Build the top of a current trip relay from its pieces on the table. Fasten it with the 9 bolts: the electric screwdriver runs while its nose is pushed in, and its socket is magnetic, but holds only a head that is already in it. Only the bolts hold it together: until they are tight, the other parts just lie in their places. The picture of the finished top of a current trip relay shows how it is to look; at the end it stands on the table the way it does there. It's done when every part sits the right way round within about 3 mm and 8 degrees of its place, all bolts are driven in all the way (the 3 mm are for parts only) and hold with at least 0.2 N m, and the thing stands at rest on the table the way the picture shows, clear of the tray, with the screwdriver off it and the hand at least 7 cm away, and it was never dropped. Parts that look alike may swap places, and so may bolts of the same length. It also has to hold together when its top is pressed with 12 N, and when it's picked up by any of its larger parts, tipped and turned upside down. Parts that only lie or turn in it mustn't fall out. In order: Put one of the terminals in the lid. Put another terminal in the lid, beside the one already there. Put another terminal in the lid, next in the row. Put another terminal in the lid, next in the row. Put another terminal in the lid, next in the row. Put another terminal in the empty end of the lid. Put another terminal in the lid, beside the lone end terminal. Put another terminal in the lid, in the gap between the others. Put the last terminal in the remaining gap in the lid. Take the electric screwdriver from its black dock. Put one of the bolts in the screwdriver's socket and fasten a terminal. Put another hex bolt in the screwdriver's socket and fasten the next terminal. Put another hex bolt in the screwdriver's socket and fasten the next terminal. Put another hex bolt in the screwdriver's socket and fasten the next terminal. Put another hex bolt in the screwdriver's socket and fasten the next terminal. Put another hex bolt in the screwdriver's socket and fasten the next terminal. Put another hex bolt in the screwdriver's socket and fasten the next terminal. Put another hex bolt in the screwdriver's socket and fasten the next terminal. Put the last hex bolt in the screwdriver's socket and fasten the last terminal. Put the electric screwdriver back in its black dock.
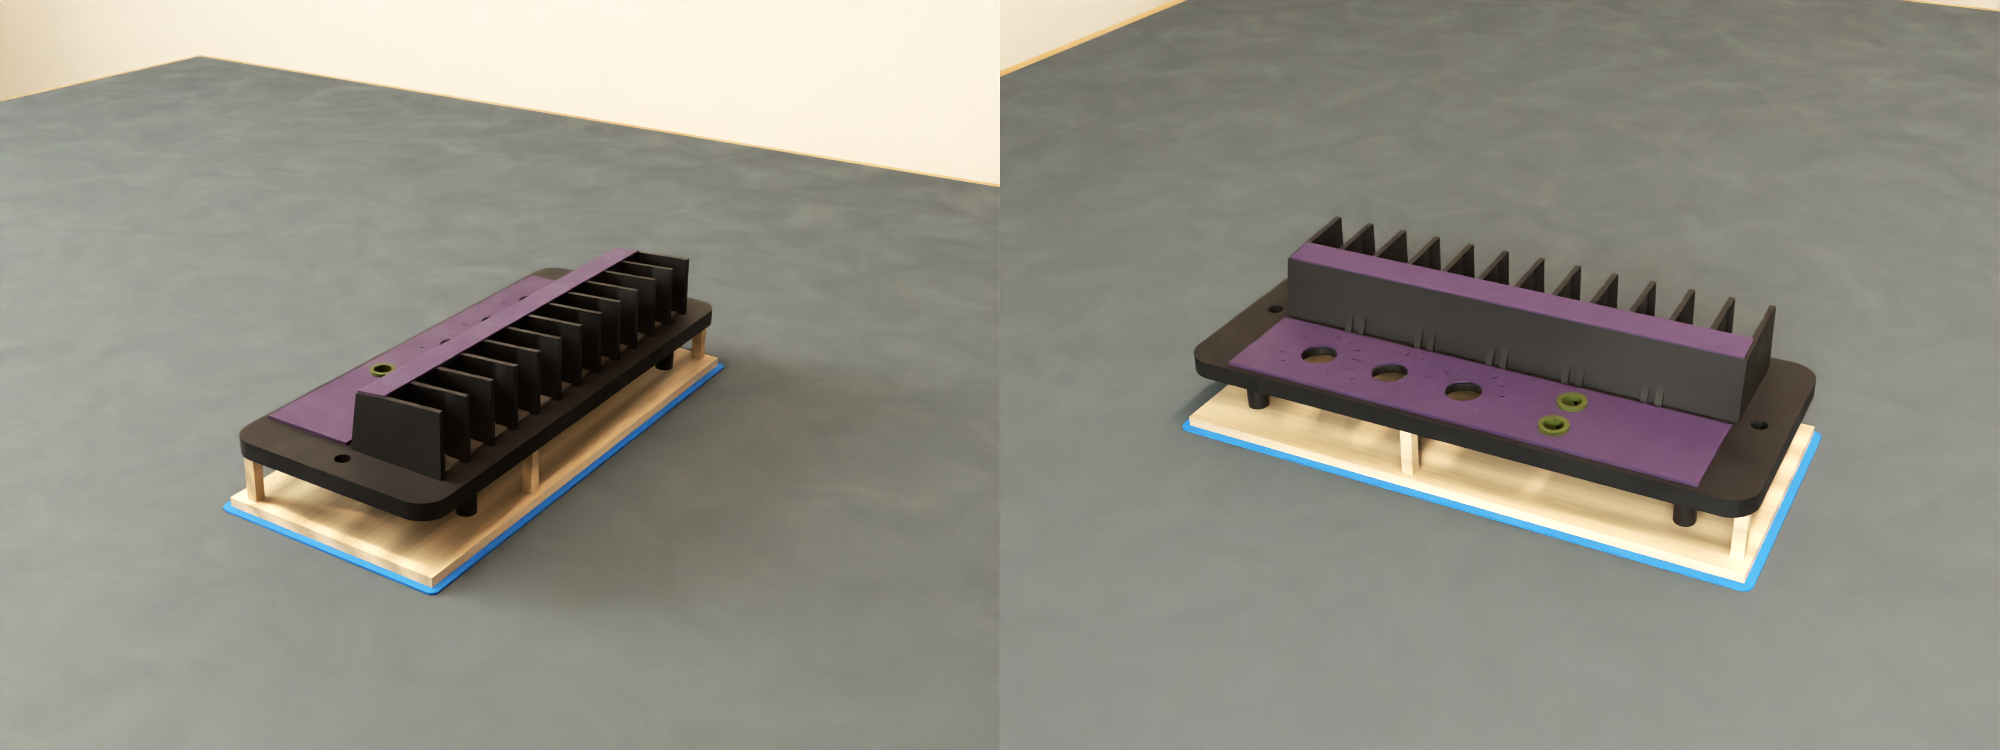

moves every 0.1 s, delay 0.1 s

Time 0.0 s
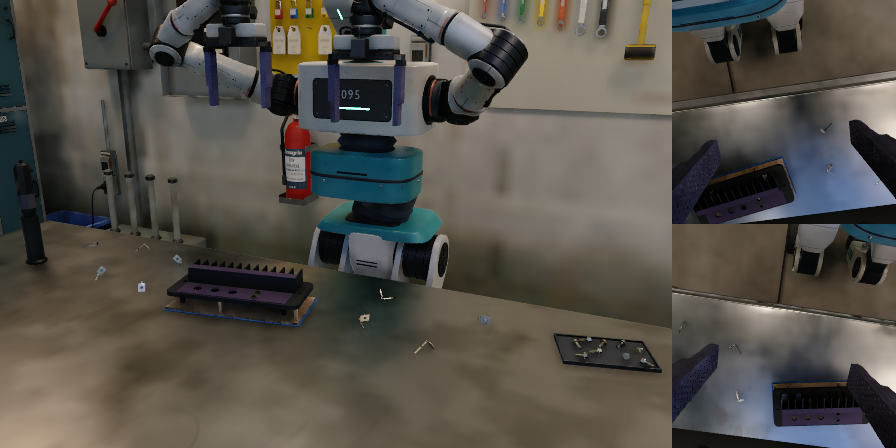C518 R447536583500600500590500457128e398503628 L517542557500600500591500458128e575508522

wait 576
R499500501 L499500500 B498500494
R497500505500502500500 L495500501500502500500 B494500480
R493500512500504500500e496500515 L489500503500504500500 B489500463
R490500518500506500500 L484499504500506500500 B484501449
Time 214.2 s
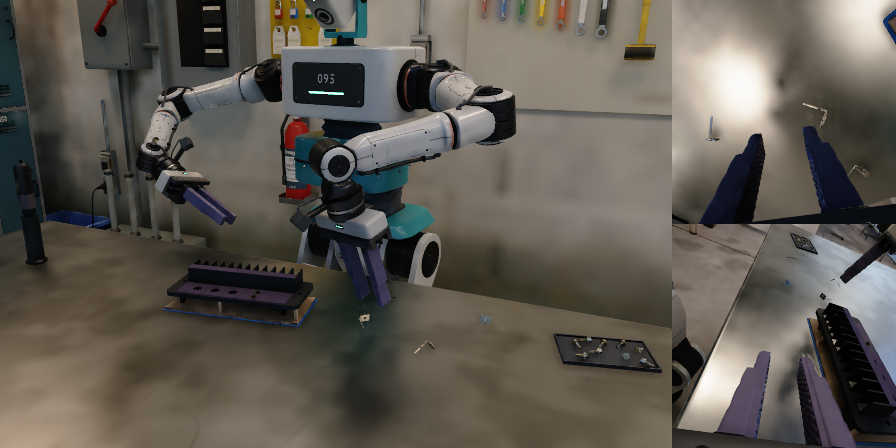C518 R441598567576545453459477412028e388542669 L522609480529594518437505578039e568532502

L535503470505511496500
L531507473505510497500
L523512480504508498500
L513514488502505499500
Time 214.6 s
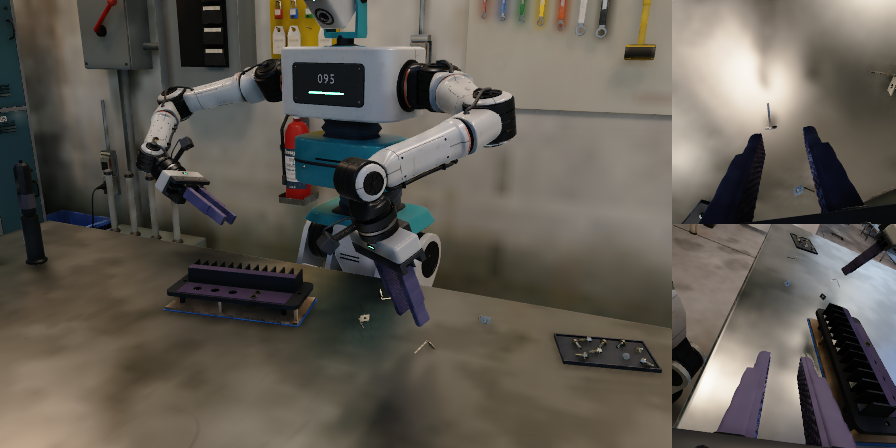C518 R441598567576545453459477412028e388542669 L536612469536591521450500586039e567533502

L506512494500502499500
L502509498
L500505500
hold
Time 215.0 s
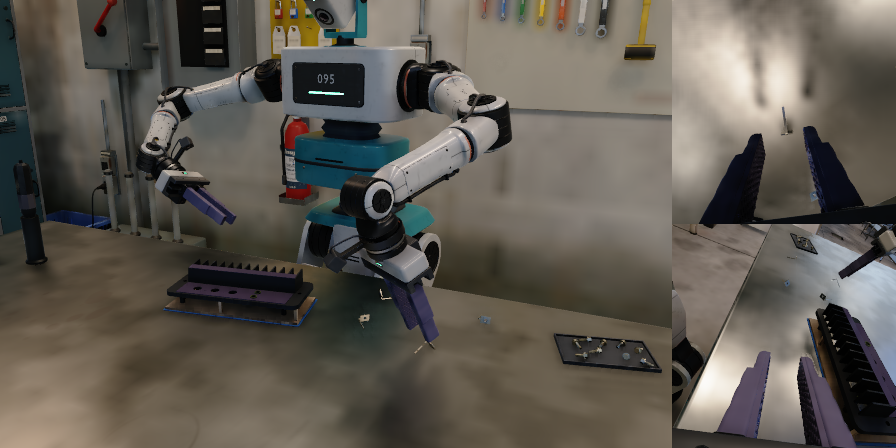C518 R441598567576545453459477412028e388542669 L538616467537590521451500587039e566535502

hold
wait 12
L500501500500500500474
L500503500
L499505500
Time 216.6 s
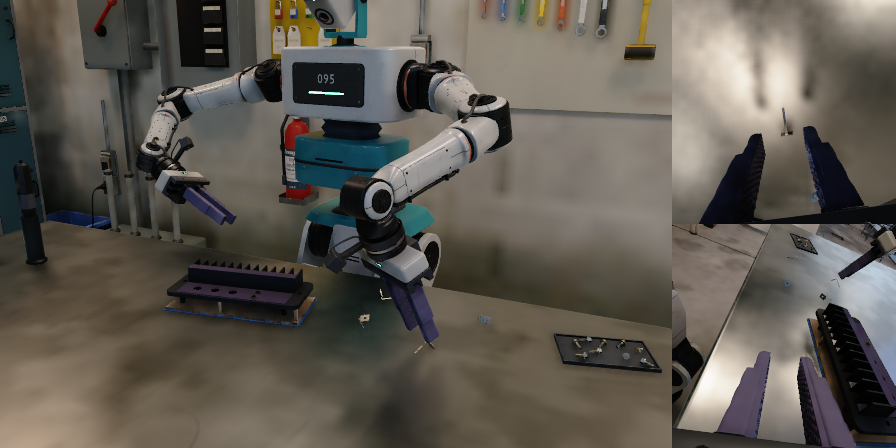C518 R441598567576545453459477412028e388542669 L538617467537590521451500587039e566535502

L497507500
L497509500500501500500
L499510500
L500509500
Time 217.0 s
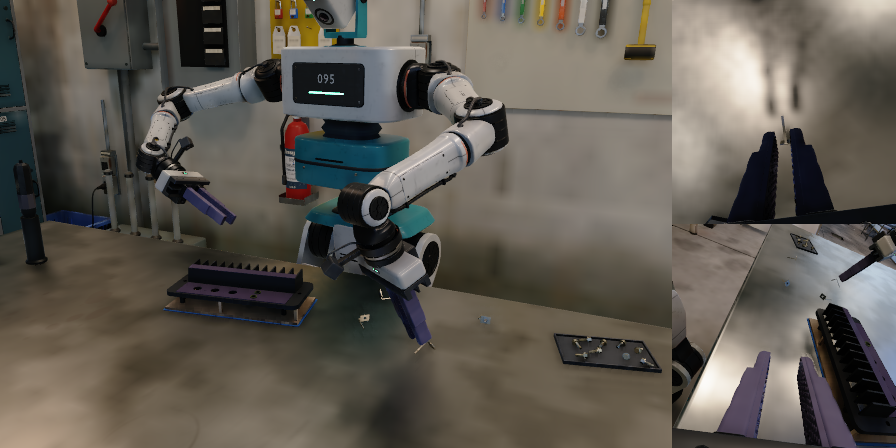C518 R441598567576545453459477412028e388542669 L537620467538590520452500588013e564537502

L501507500
L501506501
L501504501
L501502500
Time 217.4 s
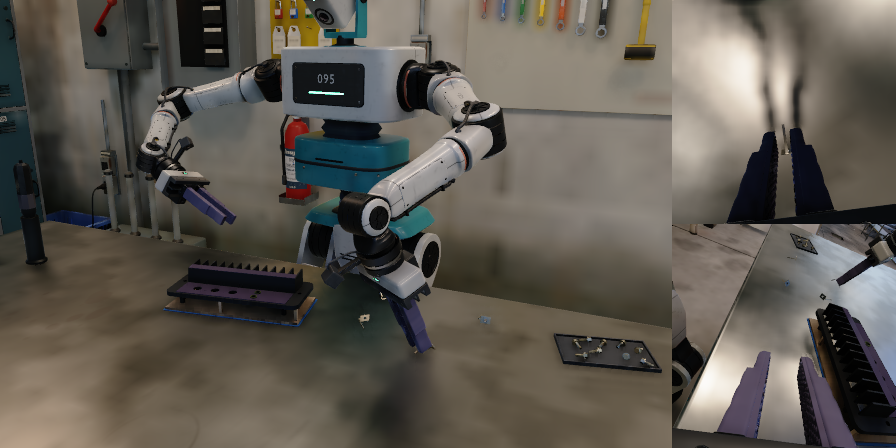C518 R441598567576545453459477412028e388542669 L537623468538590520452500588013e564538502

L501501500
L500501500500500500487
L500500500
hold
